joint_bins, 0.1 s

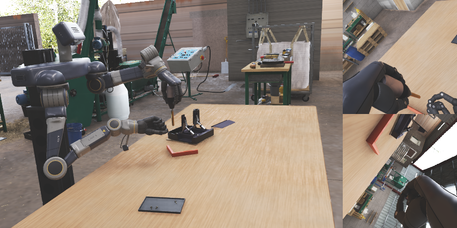R joints 64 25 -98 116 -18 -33 -45, 538 -79 159, 96 -26 -11, 26 96 1, 0, tips 18 42 106, 19 52 107, 7 44 66, -10 42 59, -21 41 53. L joints 9 103 -74 74 72 -84 46, 559 -44 293, -1 1 -100, -95 32 1, 27, tips 14 -24 124, 24 -66 125, 6 -66 125, -10 -43 56, -22 -42 51. Torso joints 487. Base. Camera 914 -1442 580, -24 94 -23, 97 23 -6

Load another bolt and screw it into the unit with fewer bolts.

129 128 127 128 128 128 128 0 128 129 127 128 128 128 128 128 127 128 128 127 128 128 127 138 126 129 131 129 130 123 32 128 128 128 128 128 128 128 128 128 128 128 128 128 128 128 128 128 128 128
